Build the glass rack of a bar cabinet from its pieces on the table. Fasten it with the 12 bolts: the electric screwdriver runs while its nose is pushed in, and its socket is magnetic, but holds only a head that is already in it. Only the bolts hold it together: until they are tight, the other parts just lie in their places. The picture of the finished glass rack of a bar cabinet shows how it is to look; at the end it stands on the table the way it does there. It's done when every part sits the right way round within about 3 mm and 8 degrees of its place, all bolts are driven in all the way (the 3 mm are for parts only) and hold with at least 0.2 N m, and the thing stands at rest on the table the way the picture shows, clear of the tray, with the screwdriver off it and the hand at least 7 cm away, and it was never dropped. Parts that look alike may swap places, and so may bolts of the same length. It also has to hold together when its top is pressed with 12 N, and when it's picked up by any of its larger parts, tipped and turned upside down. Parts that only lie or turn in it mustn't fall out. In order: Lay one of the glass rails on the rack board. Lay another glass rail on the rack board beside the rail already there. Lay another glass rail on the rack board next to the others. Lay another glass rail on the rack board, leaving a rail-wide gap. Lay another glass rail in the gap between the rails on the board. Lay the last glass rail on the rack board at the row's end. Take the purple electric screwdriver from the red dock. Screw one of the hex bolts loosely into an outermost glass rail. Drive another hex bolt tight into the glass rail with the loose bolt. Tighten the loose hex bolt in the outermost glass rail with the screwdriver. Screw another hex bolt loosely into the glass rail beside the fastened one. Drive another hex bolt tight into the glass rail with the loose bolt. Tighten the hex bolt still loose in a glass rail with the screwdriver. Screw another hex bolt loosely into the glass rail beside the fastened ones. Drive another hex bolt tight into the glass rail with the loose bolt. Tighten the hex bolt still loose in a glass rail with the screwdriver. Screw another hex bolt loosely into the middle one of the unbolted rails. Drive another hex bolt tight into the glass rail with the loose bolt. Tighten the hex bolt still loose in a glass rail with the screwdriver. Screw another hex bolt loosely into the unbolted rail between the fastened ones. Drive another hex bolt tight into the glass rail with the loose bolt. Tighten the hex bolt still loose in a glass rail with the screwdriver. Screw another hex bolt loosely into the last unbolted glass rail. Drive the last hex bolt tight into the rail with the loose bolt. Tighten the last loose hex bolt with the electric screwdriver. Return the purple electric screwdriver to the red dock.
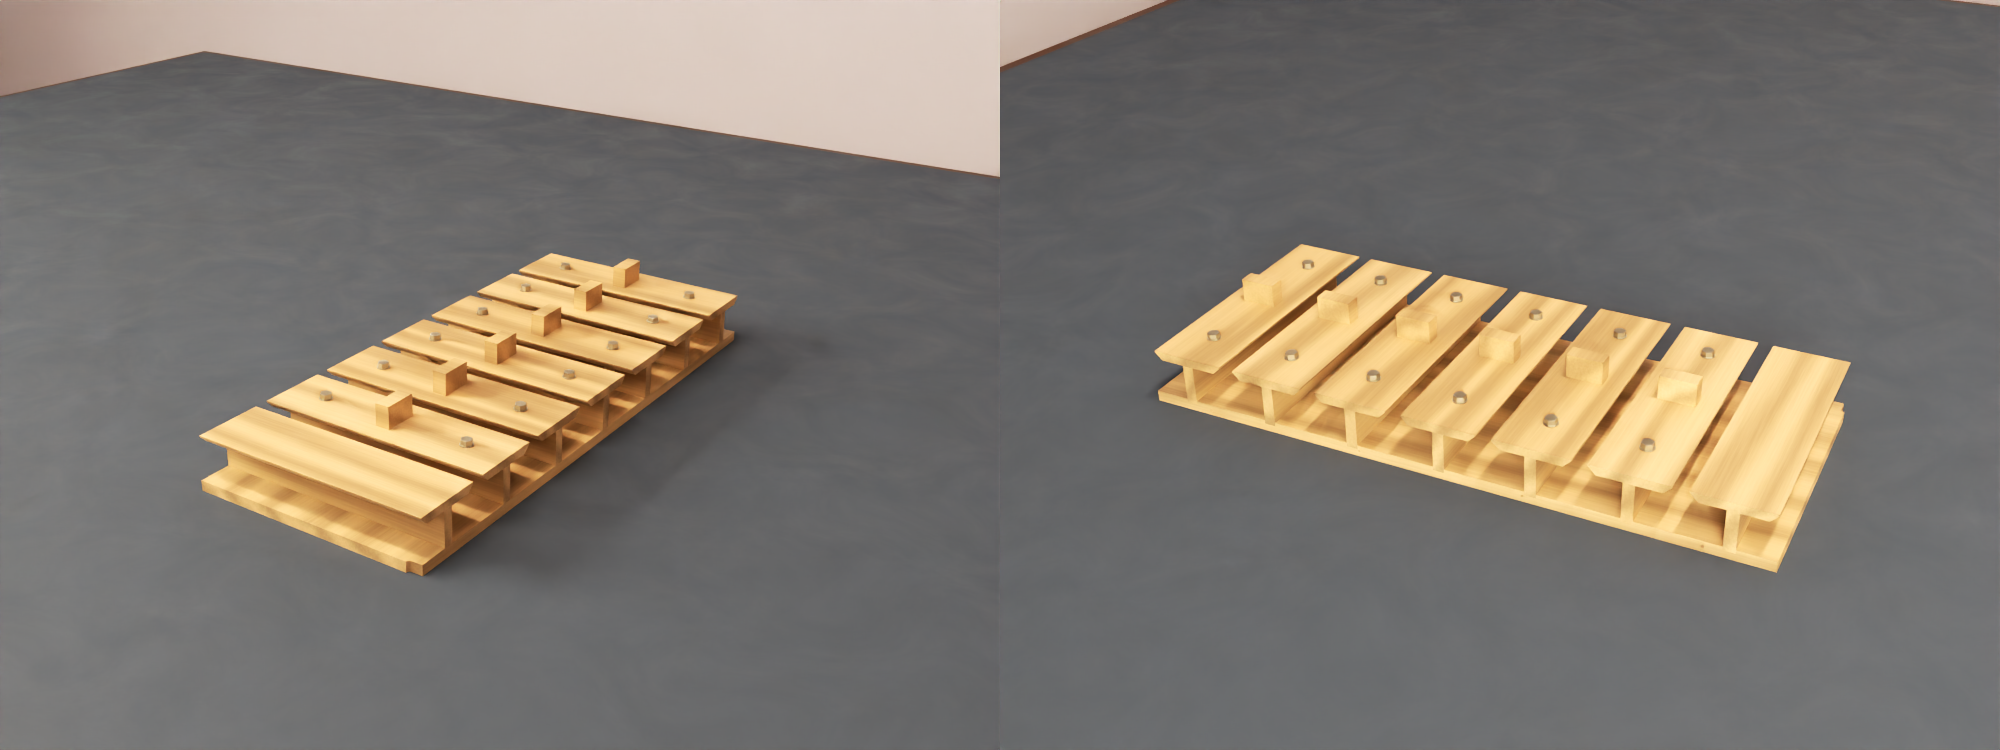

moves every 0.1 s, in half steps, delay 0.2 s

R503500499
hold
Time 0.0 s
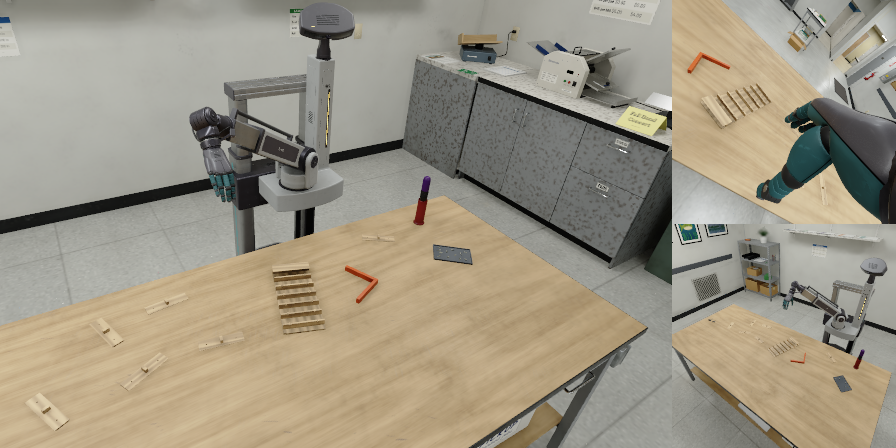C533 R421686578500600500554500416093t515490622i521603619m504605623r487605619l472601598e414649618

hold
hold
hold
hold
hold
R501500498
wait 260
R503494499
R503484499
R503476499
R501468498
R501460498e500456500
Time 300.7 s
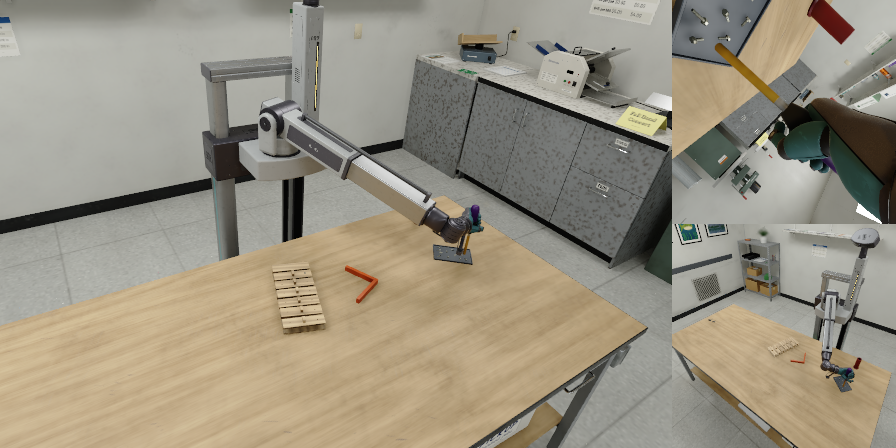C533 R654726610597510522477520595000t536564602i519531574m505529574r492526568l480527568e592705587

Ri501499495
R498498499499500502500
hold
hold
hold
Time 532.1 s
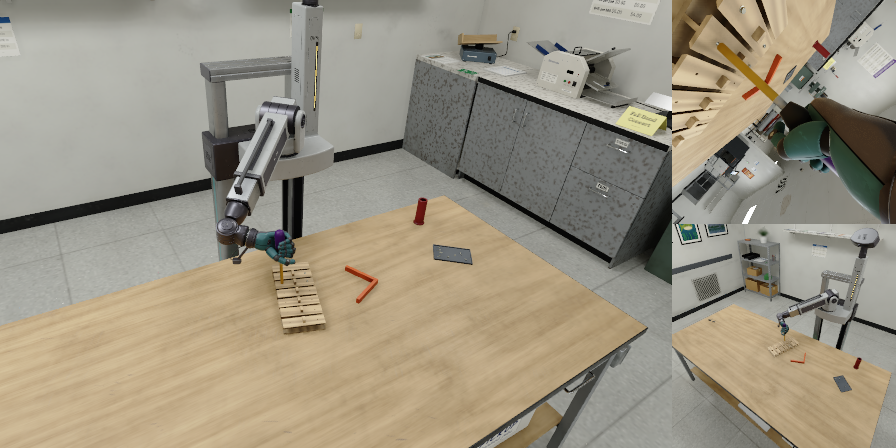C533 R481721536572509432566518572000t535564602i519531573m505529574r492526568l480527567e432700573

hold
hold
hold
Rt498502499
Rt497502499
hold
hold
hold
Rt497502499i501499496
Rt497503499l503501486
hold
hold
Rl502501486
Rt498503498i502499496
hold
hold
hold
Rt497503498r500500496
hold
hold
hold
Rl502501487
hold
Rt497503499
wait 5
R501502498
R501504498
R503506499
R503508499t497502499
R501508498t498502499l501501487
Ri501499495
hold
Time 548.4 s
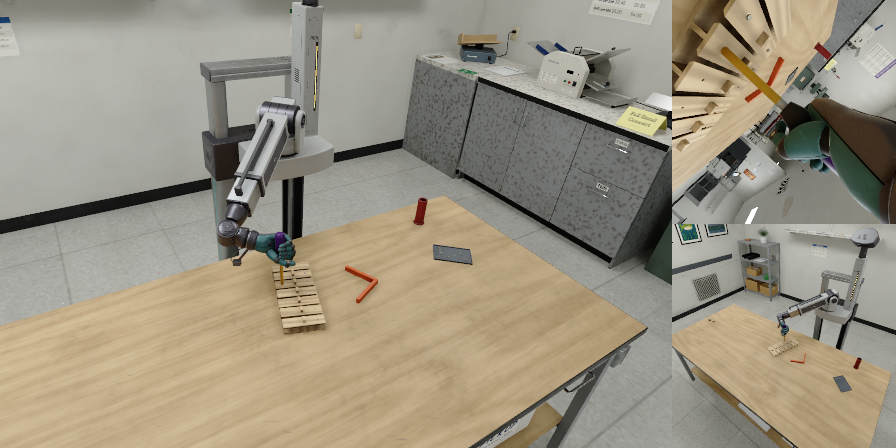C533 R481724536572510432566519573000t535566601i519531574m505529574r492526568l480527567e432701573

Rl503501486
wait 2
R504502500497500501500t498502498
R510500502495498507500
R520500504494498515500
R529504503495500524500t499502499i501499494
R535510504494502530500t499501501
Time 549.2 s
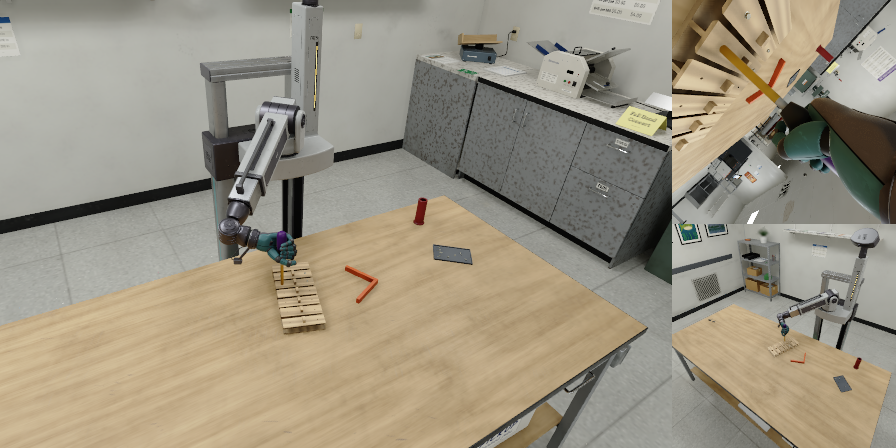C533 R483723536572513432564525573000t535566601i519531574m505529574r492526568l480527567e435698573

R537514505493502532500
R535516504493504532500t498501501
R532516502494504530500
R525514502496504526500t497502499
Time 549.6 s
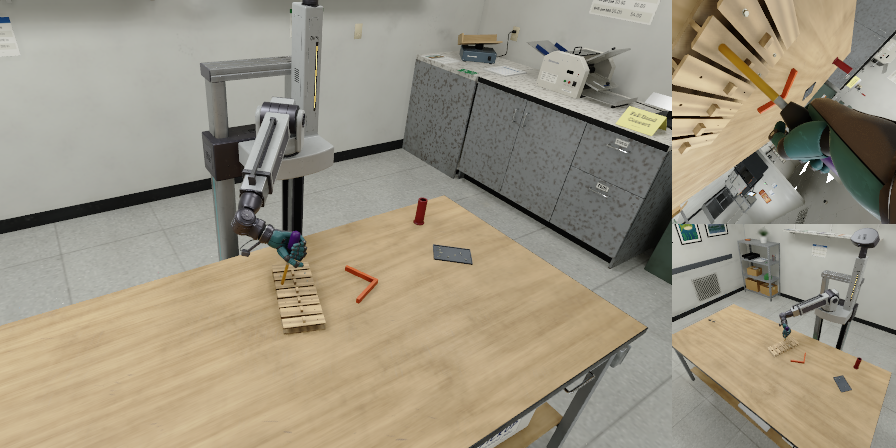C533 R491726537566527430558542570000t536565602i519531573m505529574r492526568l480528567e446691577

R519512501496504520500
R511506500497502512500
R504500500498502506500t497502499
R503492499
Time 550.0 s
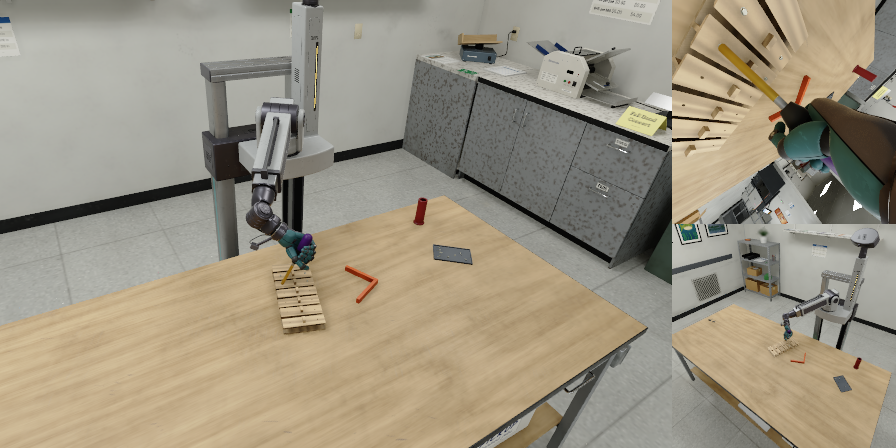C533 R495729538559534427552553567000t535565602i519531573m505529574r492526568l480528567e453688580

R501484498t498501499
R501484498
hold
Rt498502499
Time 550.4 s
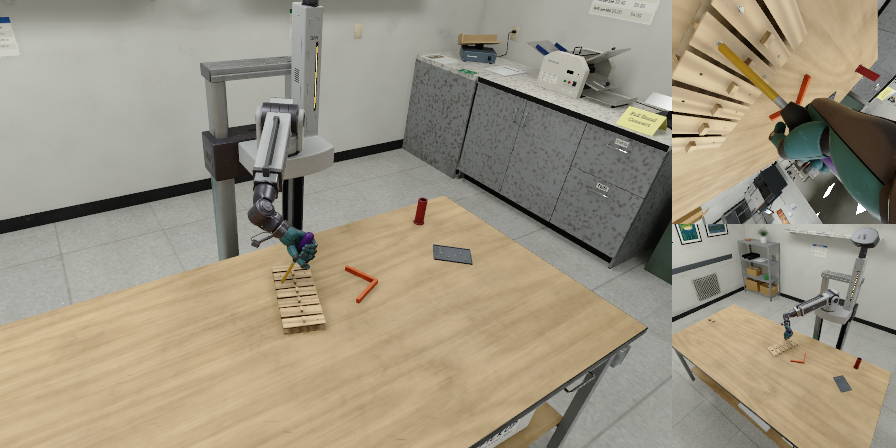C533 R495727538559534426552554566000t535564602i519531573m505529574r492526568l480528567e454686581

R500500500502500501500
hold
Rr500500495
Rt497503499l502501486
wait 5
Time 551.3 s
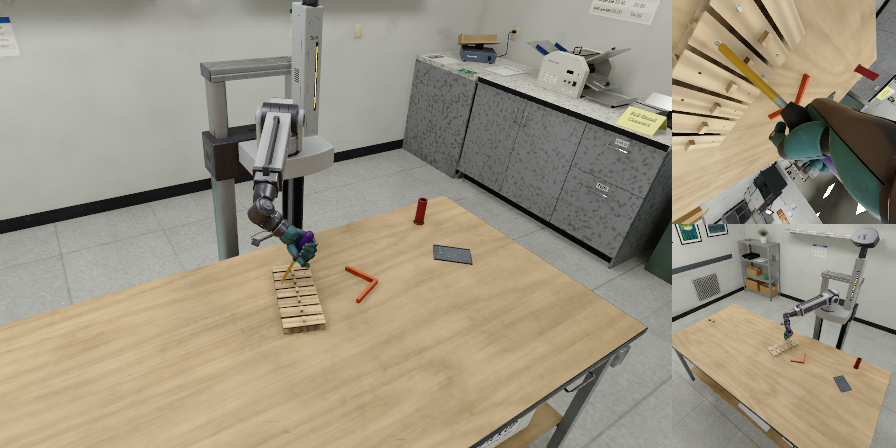C533 R495727538559534426552554566000t534565602i519531574m505529574r491526568l480528567e454685581

Rt497503499
hold
hold
hold
hold
hold
hold
Rt496504498
hold
hold
hold
hold
Rr499499495
Rt497503498
hold
Rt498503498
hold
hold
Rr500500495
hold
Rt498503498
hold
hold
Rt499503499r501500495
hold
hold
Rr500501495
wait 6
Rr499500494
hold
R503496499503498499500
R506482500503498493500
R511472505504496484500t498502498
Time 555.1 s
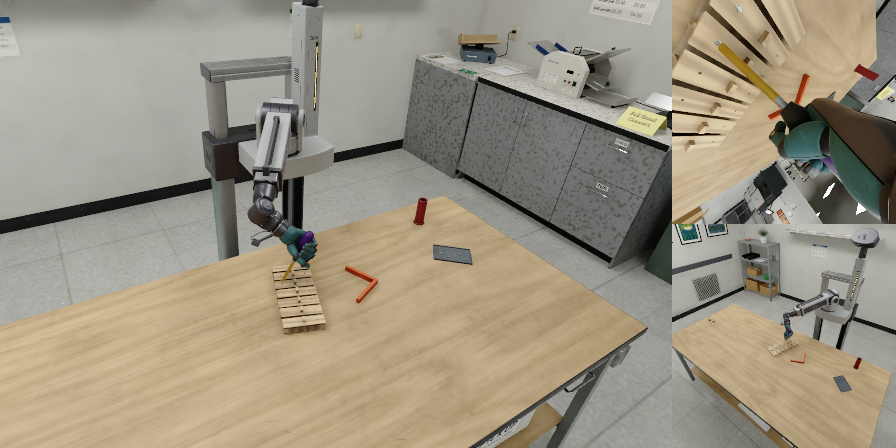C533 R495726538559534427552553567000t535565602i519531573m505529574r491526568l480528567e454685580

R518474508507492473500
R524478510508490464500
R526480511510488461500
R526484511509488463500t499502499
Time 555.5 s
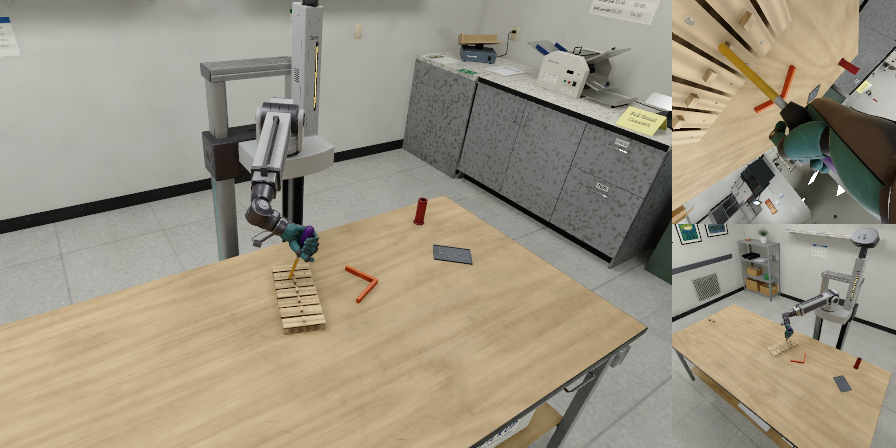C533 R499720540568525431558539572000t535565601i519531573m505529574r491526568l480528567e452687579

R521500507505492472500
R514514504503494482500
R506518502501496492500
R502514501r500500495
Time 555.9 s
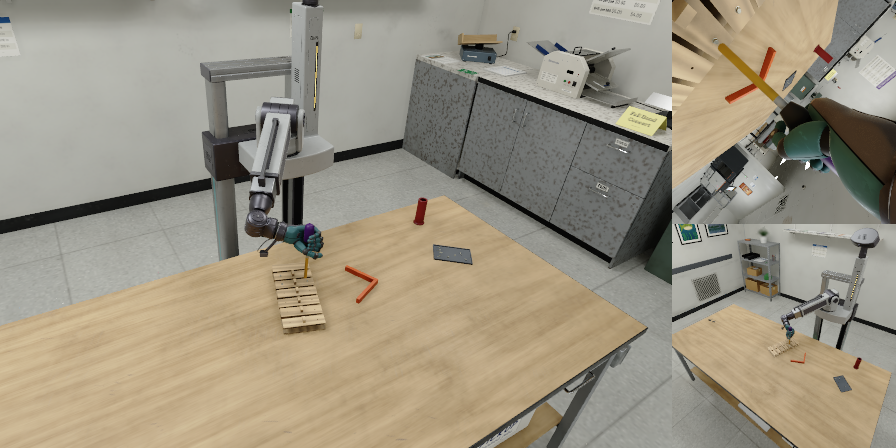C533 R504719542577512437560523577000t536565601i519531573m505529574r491526568l480528567e451695576

R501508498
R501502498
hold
Rt499502500i501500494
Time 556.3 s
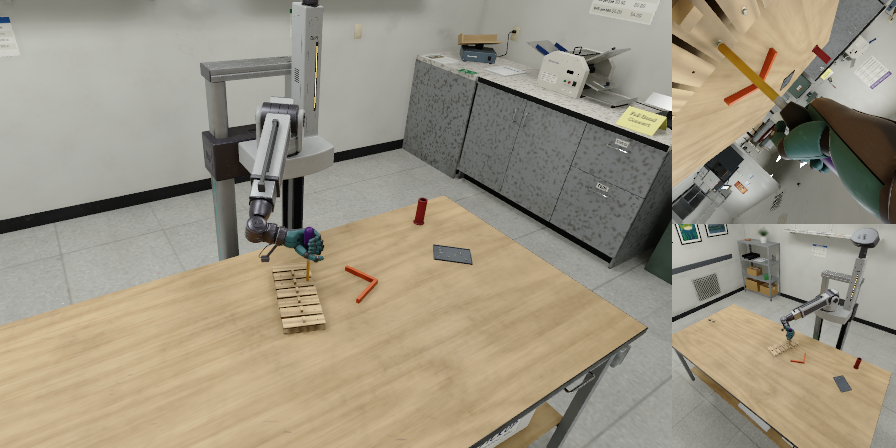C533 R504721542577511437559523577000t536565602i519532573m505529574r492526568l480528567e451698576

hold
hold
hold
Rr501500495
hold
Ri501499495
hold
hold
Rr499500494
Rl503501486
Ri500498495
Rt498503498
Rl502501486
hold
hold
hold
Rt498502499
hold
Ri501499495r500500495
hold
hold
hold
hold
Rl502501486
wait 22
R498502499
hold
R499502497
R499502497
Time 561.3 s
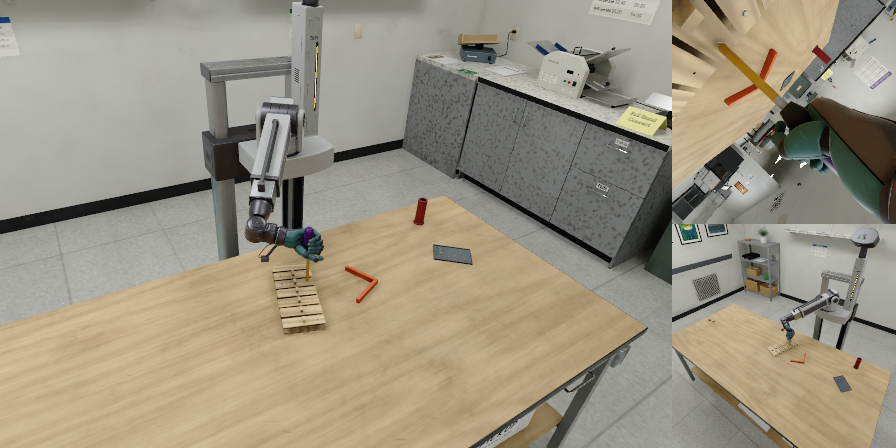C533 R504722542577511437559523577000t536565601i519531573m505529574r492526568l480528567e451698576

R501502498i502499495
hold
hold
hold
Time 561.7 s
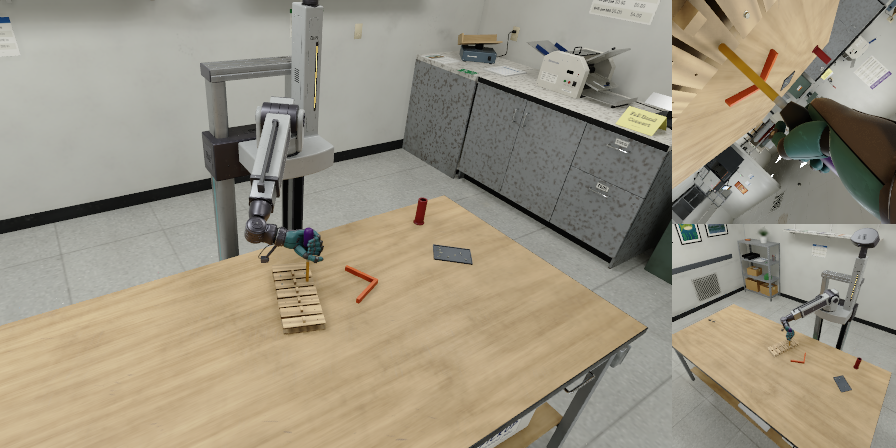C533 R504722542577511437559522577000t536565601i519531574m505529574r492526568l480528567e450698576

Ri501499495
hold
hold
R500500500
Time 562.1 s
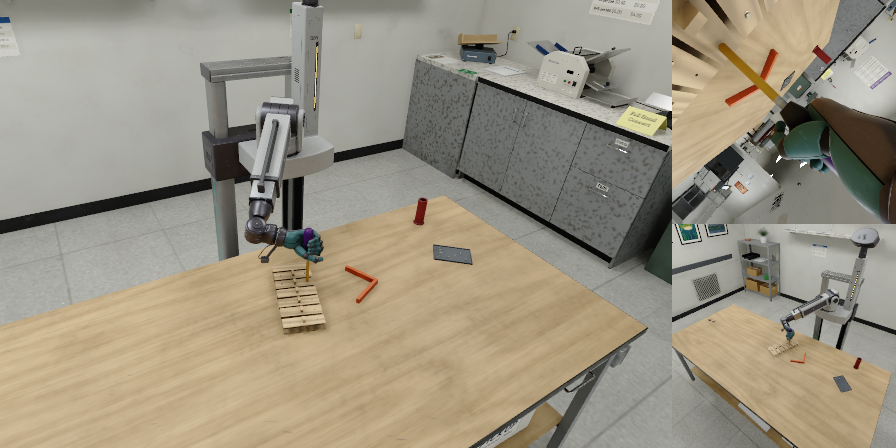C533 R504722542577511437560522577000t536565601i520531574m505529574r492526568l480528567e450698576

hold
Ri500499495
hold
Rt498502500
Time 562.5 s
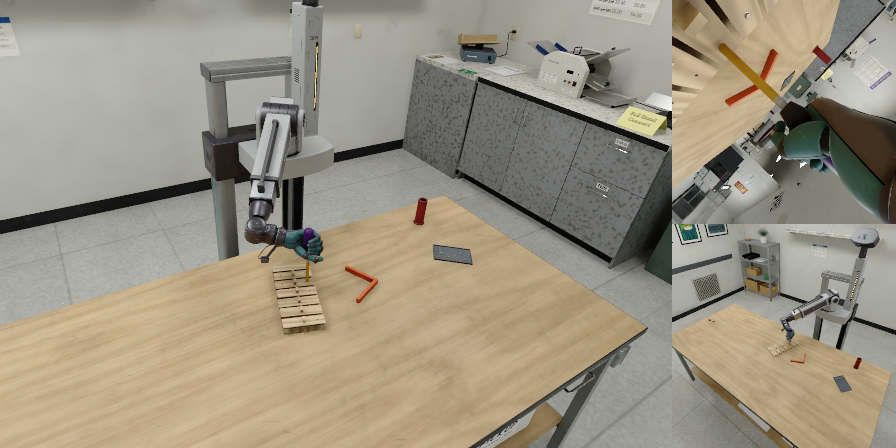C533 R504722542577510437560522577000t536565601i519531574m505529574r492526568l480528567e450698576

hold
hold
hold
hold
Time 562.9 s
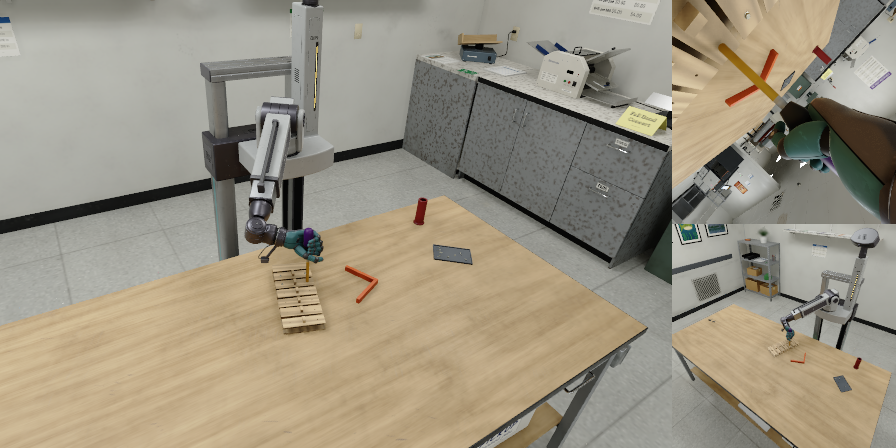C533 R504722542577510437560523577000t536565602i519531574m505529574r492526568l480528567e450698576

Rt498503498
hold
hold
hold
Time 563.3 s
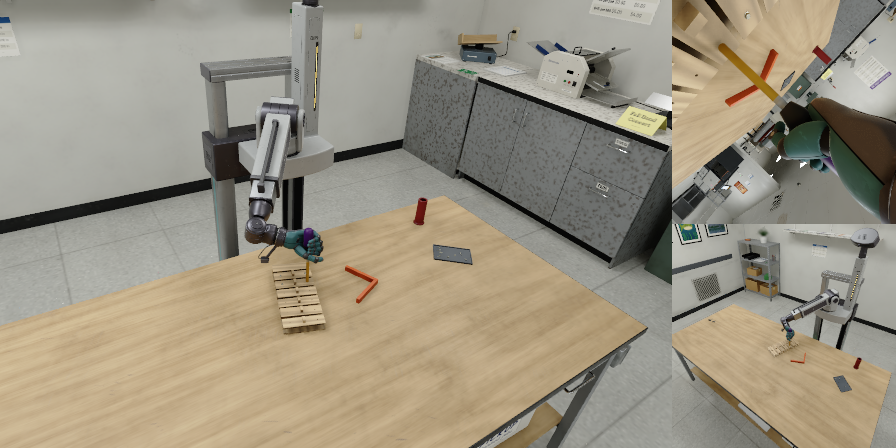C533 R504722542577510437560522577000t536565602i519531574m505529574r492526568l480528567e450698576

hold
Rt498503498
hold
hold
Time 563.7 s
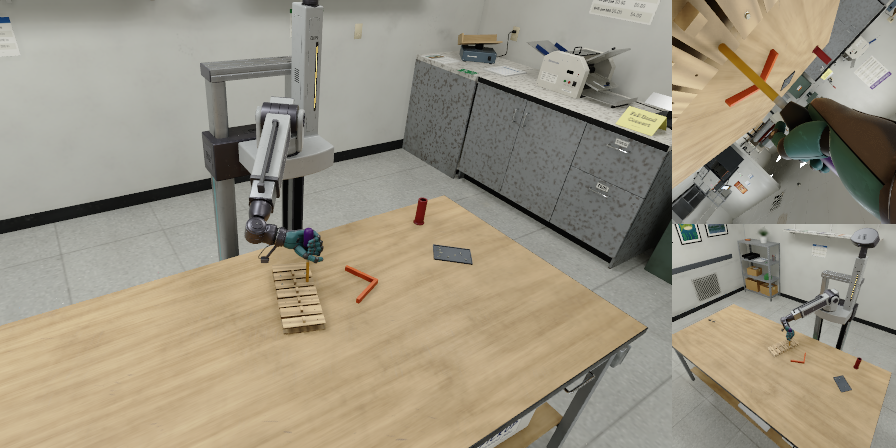C533 R504722542577510437560523577000t536565602i519531574m505529574r492526568l480528567e450698576

hold
Rt498502498i501499495
hold
hold
